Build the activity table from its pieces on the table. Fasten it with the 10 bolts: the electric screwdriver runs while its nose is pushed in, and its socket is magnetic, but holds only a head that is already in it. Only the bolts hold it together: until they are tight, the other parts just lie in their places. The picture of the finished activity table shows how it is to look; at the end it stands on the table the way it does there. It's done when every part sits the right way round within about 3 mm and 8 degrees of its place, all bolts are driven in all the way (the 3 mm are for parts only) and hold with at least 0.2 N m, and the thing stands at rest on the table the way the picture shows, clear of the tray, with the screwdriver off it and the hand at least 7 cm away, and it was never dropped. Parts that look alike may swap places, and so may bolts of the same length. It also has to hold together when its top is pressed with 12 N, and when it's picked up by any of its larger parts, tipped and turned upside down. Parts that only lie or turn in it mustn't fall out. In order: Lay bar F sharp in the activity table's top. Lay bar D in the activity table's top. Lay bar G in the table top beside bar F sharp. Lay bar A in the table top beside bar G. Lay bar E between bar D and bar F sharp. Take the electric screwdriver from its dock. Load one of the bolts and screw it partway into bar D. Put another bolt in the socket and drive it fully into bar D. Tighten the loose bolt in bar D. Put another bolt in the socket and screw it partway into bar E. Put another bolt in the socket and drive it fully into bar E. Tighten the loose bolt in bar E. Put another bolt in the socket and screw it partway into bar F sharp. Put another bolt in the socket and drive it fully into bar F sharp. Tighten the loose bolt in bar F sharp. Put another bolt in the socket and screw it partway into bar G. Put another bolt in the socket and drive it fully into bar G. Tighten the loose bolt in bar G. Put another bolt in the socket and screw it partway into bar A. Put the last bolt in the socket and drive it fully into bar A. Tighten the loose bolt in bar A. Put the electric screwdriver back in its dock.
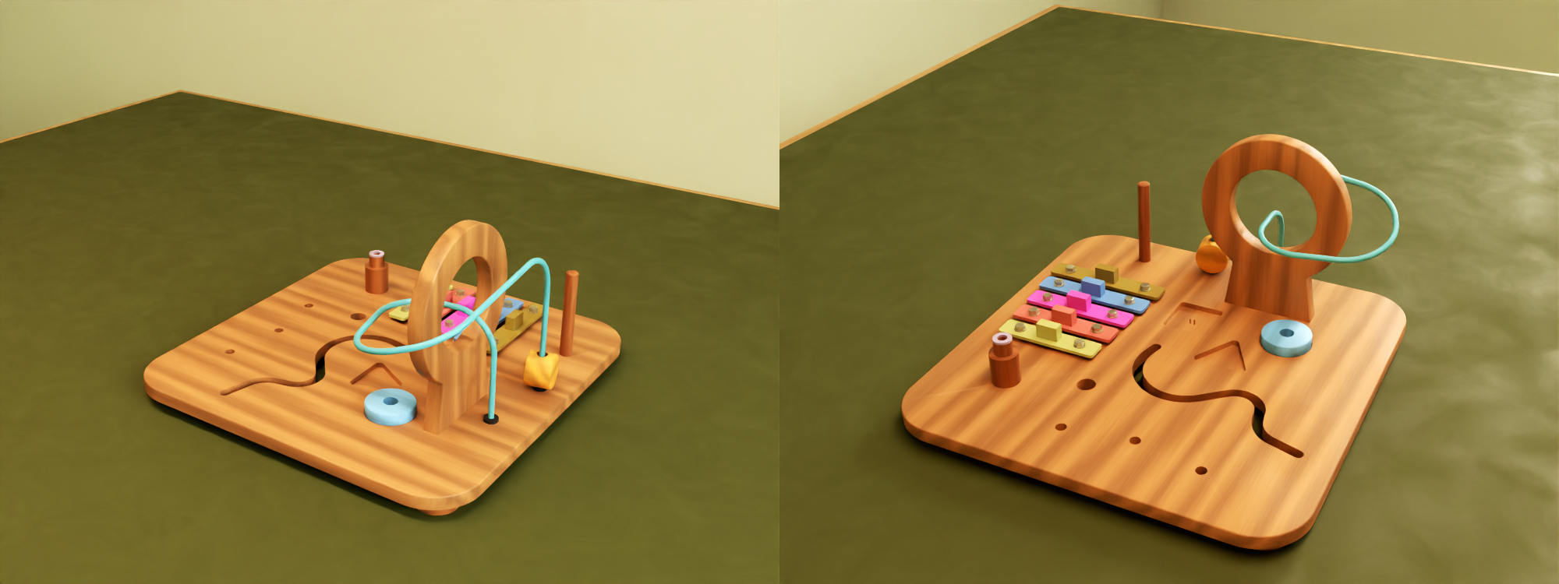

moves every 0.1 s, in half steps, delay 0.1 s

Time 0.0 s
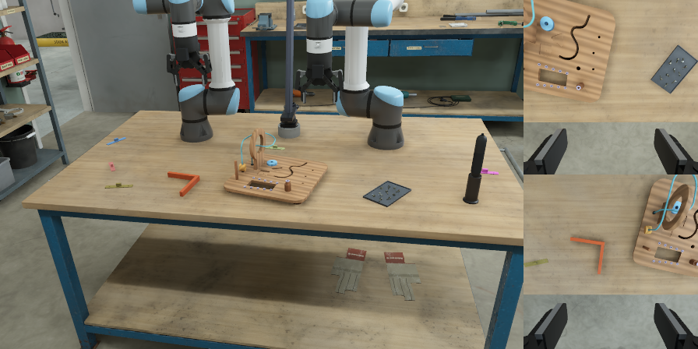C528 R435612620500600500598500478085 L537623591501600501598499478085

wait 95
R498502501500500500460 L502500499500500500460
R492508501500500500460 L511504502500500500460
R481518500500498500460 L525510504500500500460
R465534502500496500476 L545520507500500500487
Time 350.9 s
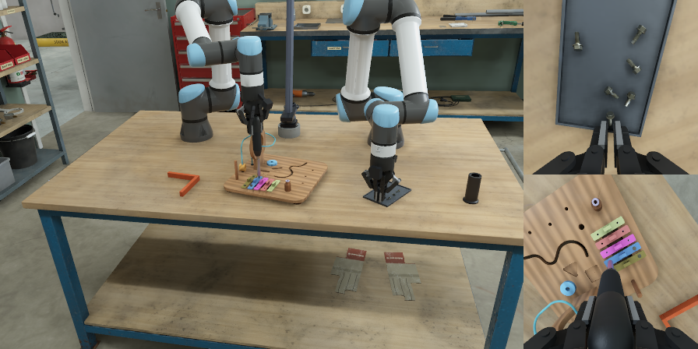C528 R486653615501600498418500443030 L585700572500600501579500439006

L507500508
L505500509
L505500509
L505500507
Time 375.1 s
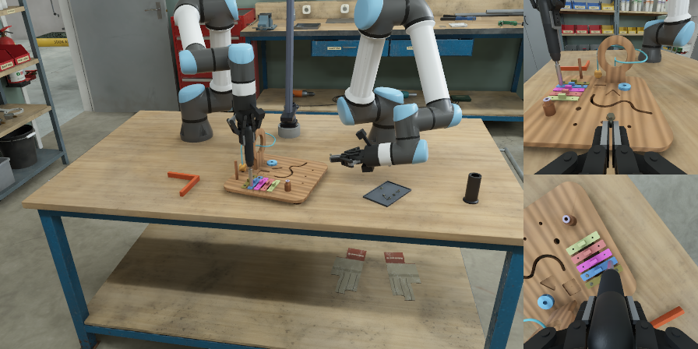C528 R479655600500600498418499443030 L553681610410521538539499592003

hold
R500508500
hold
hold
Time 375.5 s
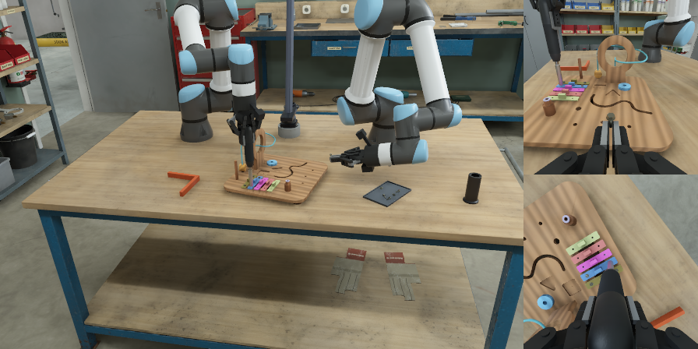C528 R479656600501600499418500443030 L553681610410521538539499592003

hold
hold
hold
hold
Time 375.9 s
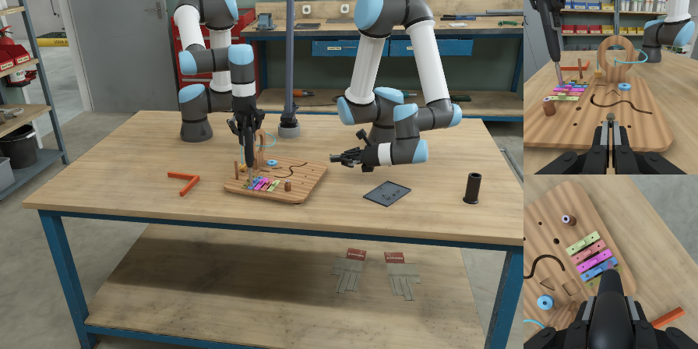C528 R479656600501600499418500443030 L553681610410521538539499592003

R500508500
hold
hold
hold
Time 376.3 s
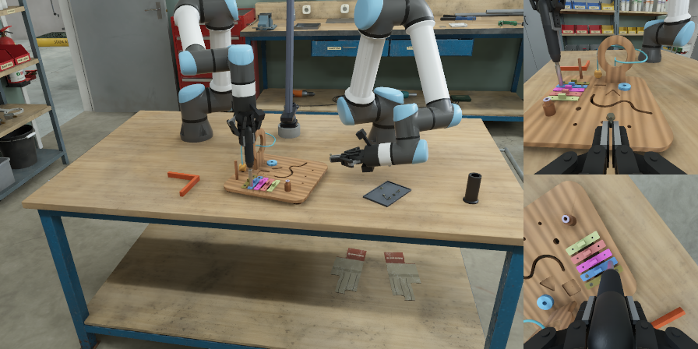C528 R479656600501600499418500443030 L553681610410521538539499592003

hold
hold
R501506502
hold
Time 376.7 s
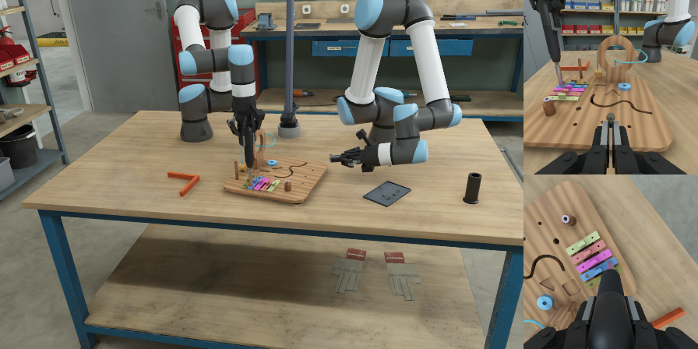C528 R479656600501600499418500443030 L553681610410521538539499592003

hold
hold
hold
hold
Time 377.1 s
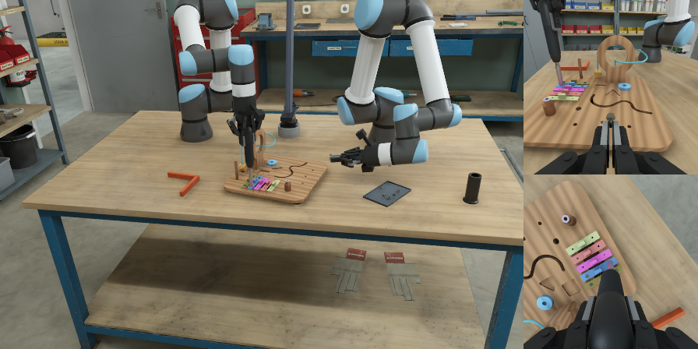C528 R479656600501600498418500442030 L553681610410521538539499592003

hold
hold
R500506500
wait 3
R500508500
hold
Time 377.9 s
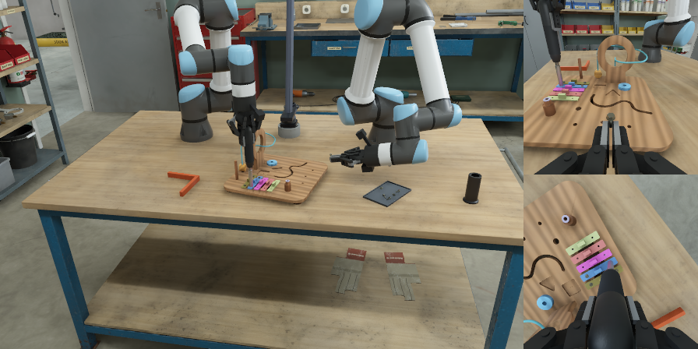C528 R479656600501600499418500443030 L553681610410521538539499592003

hold
hold
hold
hold
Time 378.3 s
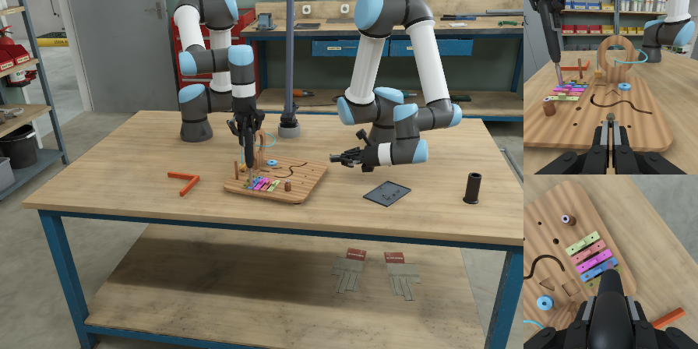C528 R479656600501600499418500443030 L553681610410521538539499592003

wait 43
R501506502
R501502502
R500496500
R500492500
R500490500
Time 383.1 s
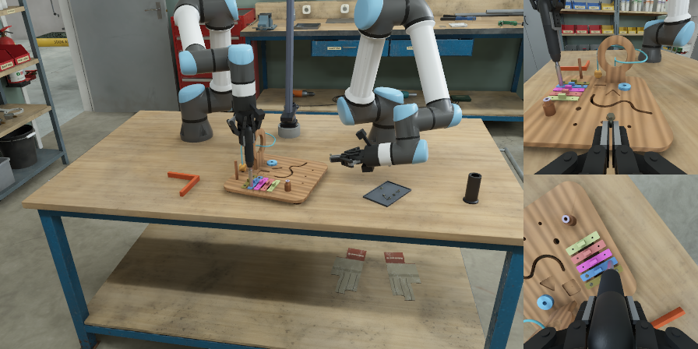C528 R479655600501600499418500443030 L553681610410521538539499592003

R501478502
R503468501500498500500
R514464503500490500500
R530464506500480500500
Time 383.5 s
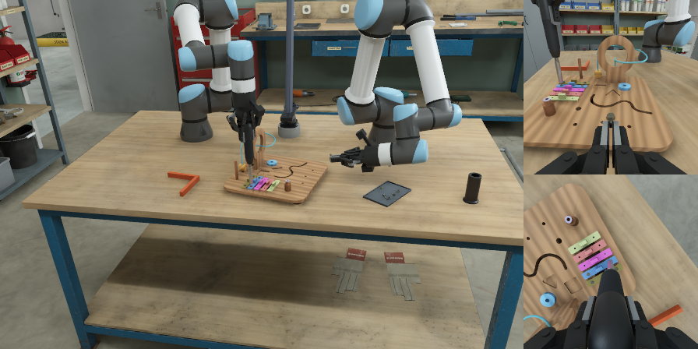C528 R479652601501600498418500442030 L553681610410521538539499592003

R550458508500466500500
R567454510500454500500
R581454511500446500500
R588452513500442500500
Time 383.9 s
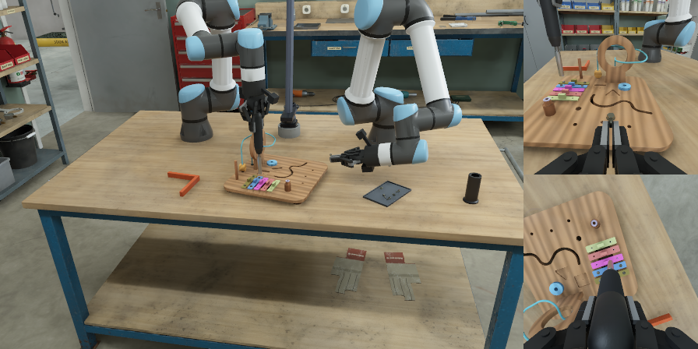C528 R492642603501600499439499421030 L553681610410521538539499592003

R592454513500440500500
R596458512500438500500
R596464512502438499500
R596466512501436497500
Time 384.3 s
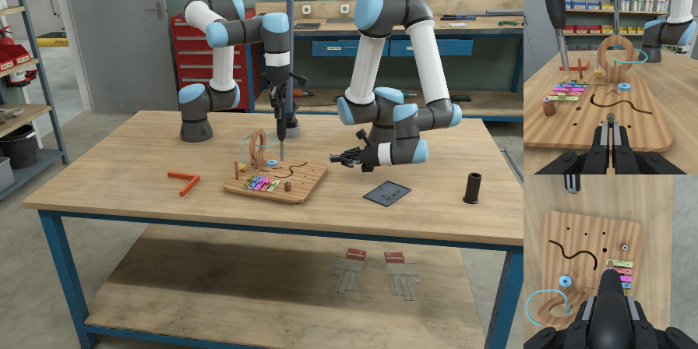C528 R512633605500600499480499402030 L553681610410521538539499592003

R598470513499436498500
R600476513499436498500
R591486512502442499500
R583494511501446497500
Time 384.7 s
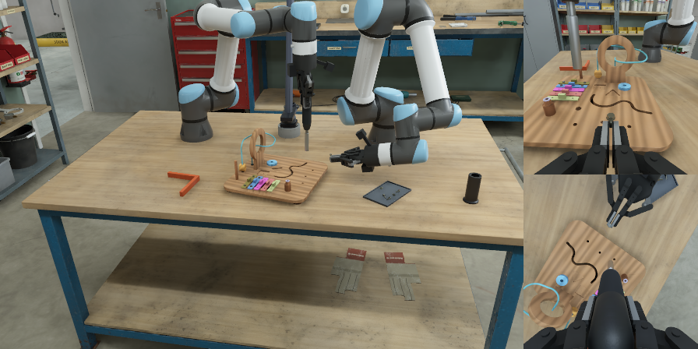C528 R531627608501600499523499403030 L553681610410521538539499592003

R567502510499456498500
R554508508499464498500
R538514505499474498500
R522516501500486500500
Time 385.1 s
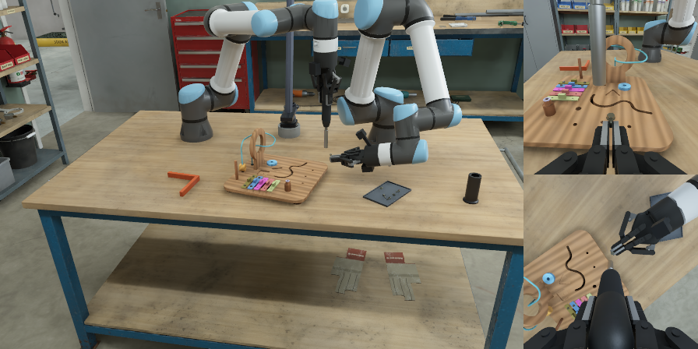C528 R546628610501600500555499416030 L553681610410521538539499592003

R509516501500494500500
R503514503
R501506502499498498500
hold
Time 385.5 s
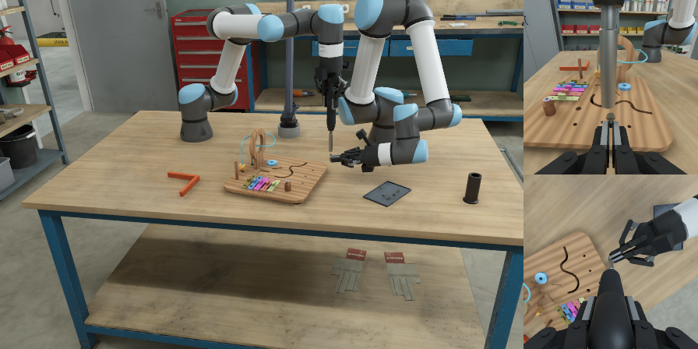C528 R549632611501600500561499421030 L553681610410521538539499592003

hold
hold
R500498500
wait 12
R500500500
R499506503
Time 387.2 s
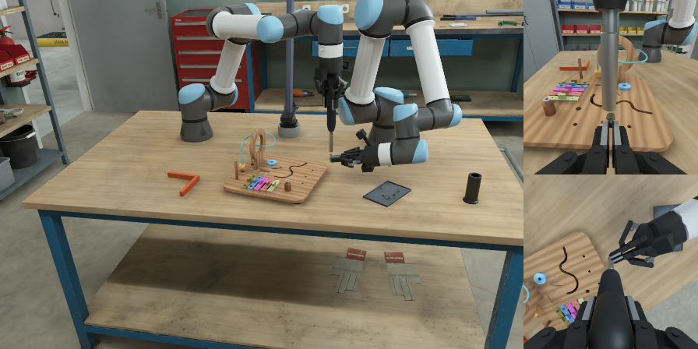C528 R549632611502600500561499421030 L553681610410521538539499592003

R499508503
R501508502
R500506500
R500504500
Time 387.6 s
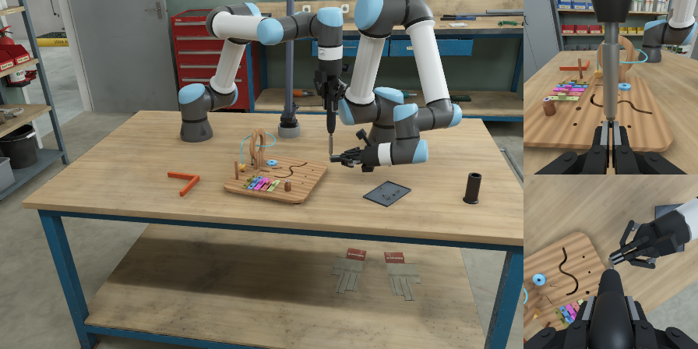C528 R549634611502600500561499421030 L553681610410521538539499592003

R500502500
hold
R500502500
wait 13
R503500501
R503498501
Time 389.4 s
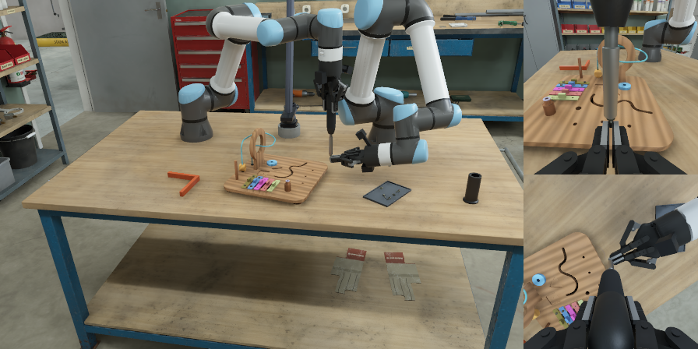C528 R549634611502600500561499421030 L553681610410521538539499592003

R503498501
hold
R500500500
R500500500500504500500
R497500499500520500500
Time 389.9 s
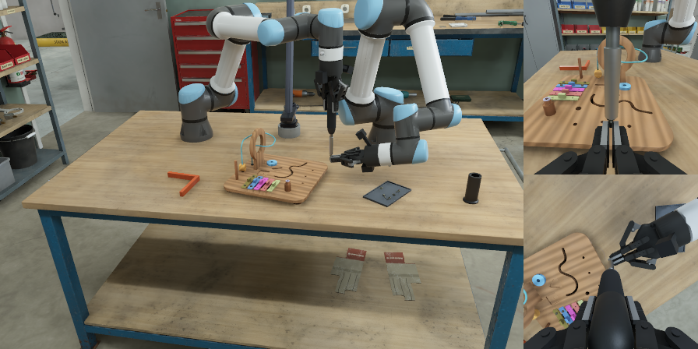C528 R549634611502600500561499421030 L553681610410521538539499592003

R497500499500534500500
R498500501500538500500
R498500501500538500500
R500500500500538500500
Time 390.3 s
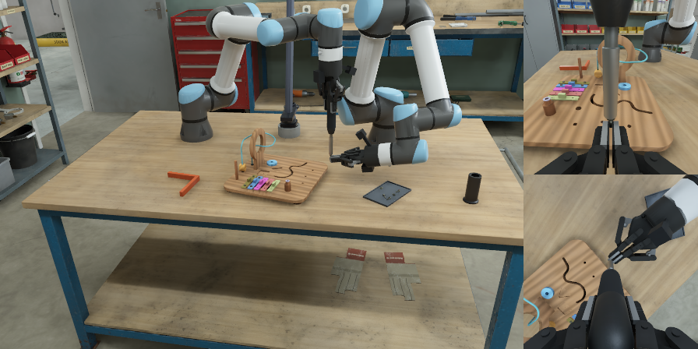C528 R549634611502600500537499407030 L553681610410521538539499592003

R500500500500540500500
R500500500500540500500
R500500500500538500500
R500502500500538500500
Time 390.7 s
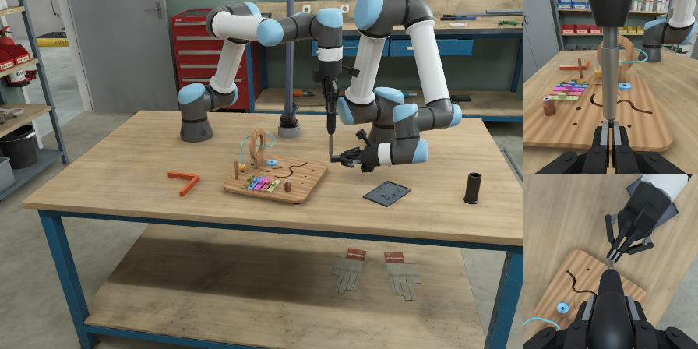C528 R549634611502600500511500401030 L553681610410521538539499592003

R501502502500538500500
R501500502500538500500
R500500500502538499500
R500500500502538499500
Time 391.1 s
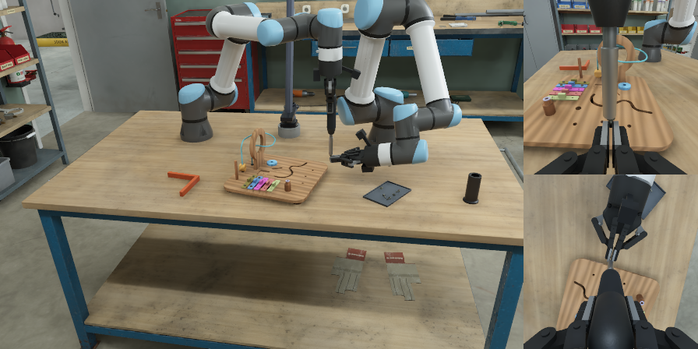C528 R549634611502600500482500402030 L553681610410521538539499592003

R500500500500538500500
R501500502500540500500
R500502500500534500500
R500502500500518500500
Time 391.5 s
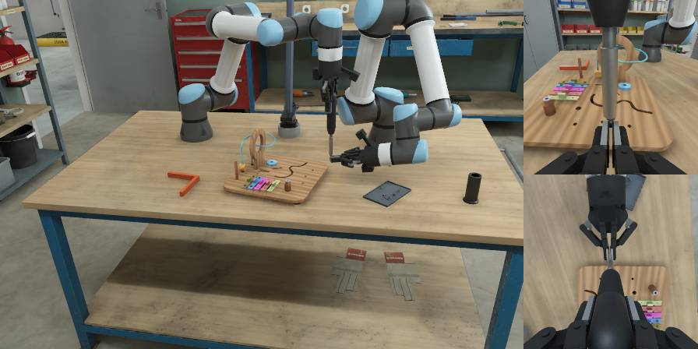C528 R549634611502600500454501411030 L553681610410521538539499592003

R500504500500504500500
R500504500500492500500
R500504500500486500500
R500504500500490500500
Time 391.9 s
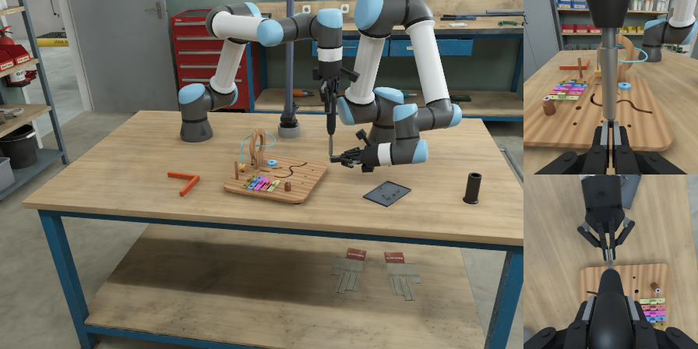C528 R549634611502600500453501412030 L553681610410522538539499592003

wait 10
R500502500
R500498500
R500492500
R500486500
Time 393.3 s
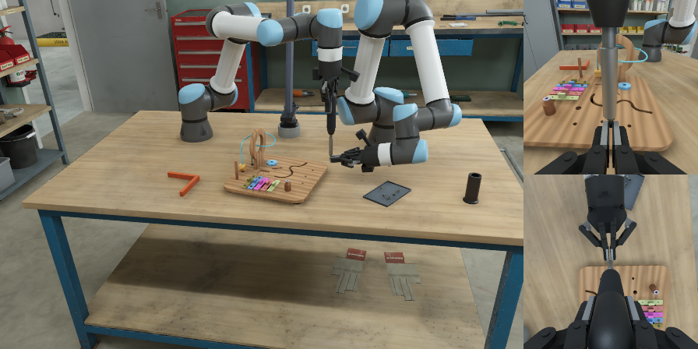C528 R549634611502600500455501411030 L553681610410521538539499592003

R500482500
R500486500
R500492500
hold
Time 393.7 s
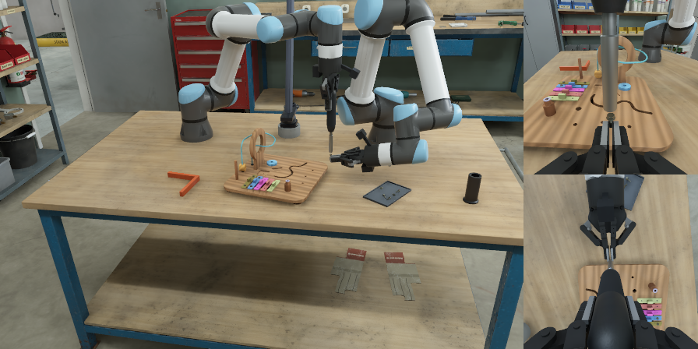C528 R549632611502600500456501410030 L553681610410521538539499592003

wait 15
R500500500
R500506500
R499508503
R499508503
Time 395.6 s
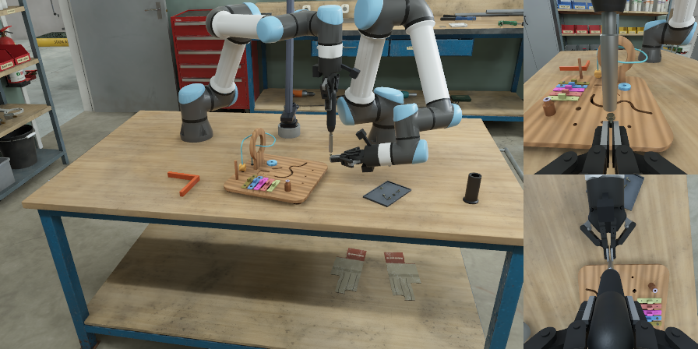C528 R549632611502600500456501410030 L553681610410521538539499592003

R500506500
R500506500
R500502500
R500502500
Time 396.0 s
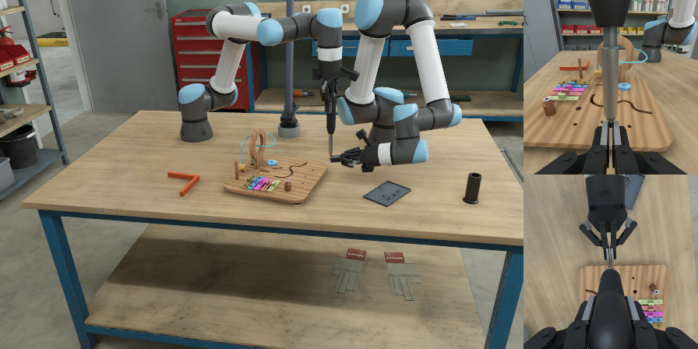C528 R549634612502600500456501410030 L553681610410521538539499592003

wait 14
R502500499
R504500499
hold
hold
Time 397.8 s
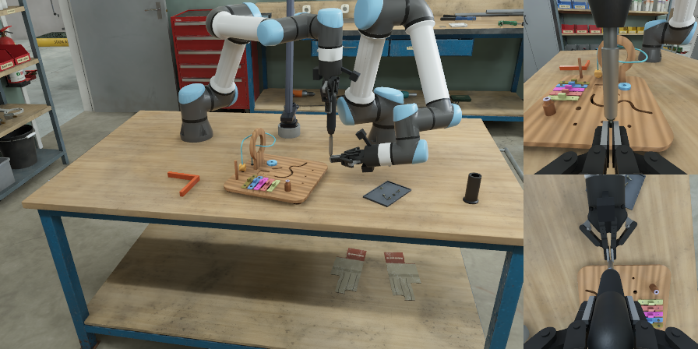C528 R549634612501600501456501410030 L553681610410521538539499592003

hold
R500500500499498498500
R500500500499484498500
R498500501499468498500
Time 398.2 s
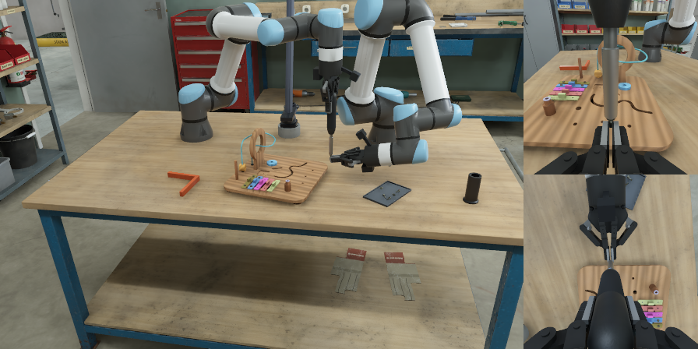C528 R549634612501600500457501410030 L553681610410521538539499592003

R499500498497462499500
R499500498498462501500
R501500497500460500500
R500500500500460500500
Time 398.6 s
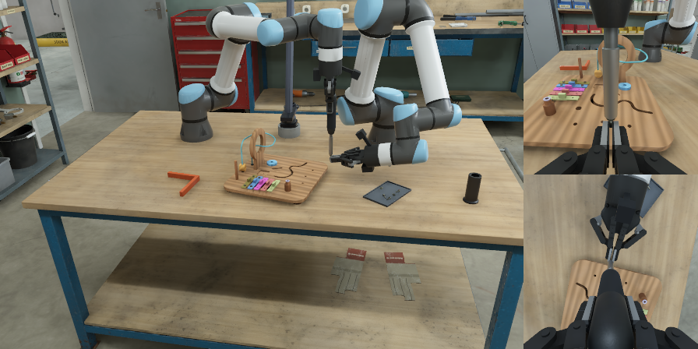C528 R549634611501600500485501401030 L553681610410521538539499592003

R500500500497462499500
R500500500497462499500
R501500497500462500500
R501500497500462500500
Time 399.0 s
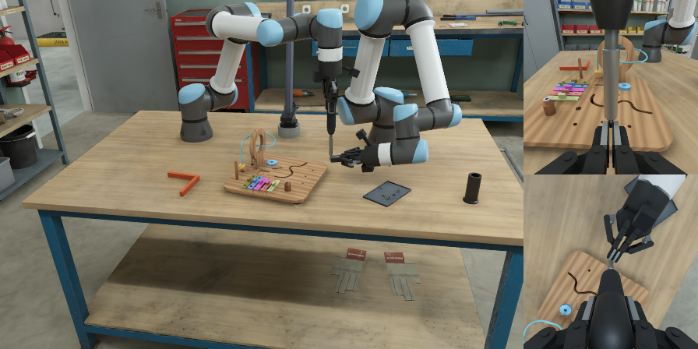C528 R549635611502600500518500402030 L553681610410521538539499592003

R500496500498462501500
R500496500497460499500
R500496500499460498500 L500500500
R501498497500462500500
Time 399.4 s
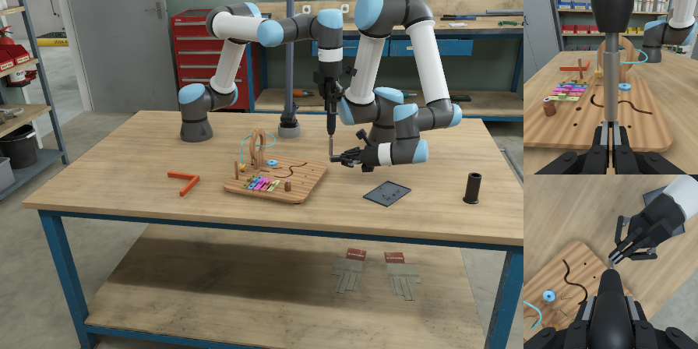C528 R549635611502600500543499410030 L553681610410521538539499592003

R502498499498462501500
R500498500498464501500
R500498500499478498500
R500500500
